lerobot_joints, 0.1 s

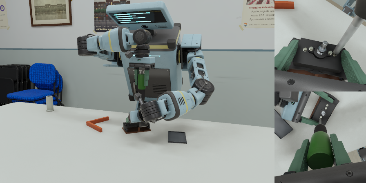R joints 126 3 -83 91 -83 97 102, 436 59 227, 0 -1 -100, -22 -98 1, 37. L joints 87 17 -67 61 119 -101 79, 455 41 52, -72 -53 -46, -59 81 0, 79. Torso joints 379. Base. Camera 1408 363 397, -93 -31 -20, -32 95 0
{"right_j1.pos": 126.2, "right_j2.pos": 3.4, "right_j3.pos": -83.3, "right_j4.pos": 91.3, "right_j5.pos": -82.8, "right_j6.pos": 97.4, "right_j7.pos": 101.5, "right_grip.pos": 34, "left_j1.pos": 87.2, "left_j2.pos": 17.1, "left_j3.pos": -67.0, "left_j4.pos": 61.4, "left_j5.pos": 118.9, "left_j6.pos": -100.8, "left_j7.pos": 79.2, "left_grip.pos": 72, "t1.pos": 378.6, "forward.pos": 0.0, "left.pos": 0.0, "turn_left.pos": 0.0}

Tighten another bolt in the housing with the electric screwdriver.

{"right_j1.pos": 126.0, "right_j2.pos": 3.4, "right_j3.pos": -83.4, "right_j4.pos": 91.1, "right_j5.pos": -83.0, "right_j6.pos": 97.3, "right_j7.pos": 101.4, "right_grip.pos": 0, "left_j1.pos": 86.9, "left_j2.pos": 17.2, "left_j3.pos": -67.3, "left_j4.pos": 61.4, "left_j5.pos": 118.2, "left_j6.pos": -100.3, "left_j7.pos": 79.0, "left_grip.pos": 59, "t1.pos": 378.5, "forward.pos": 0.0, "left.pos": -0.1, "turn_left.pos": 0.0}
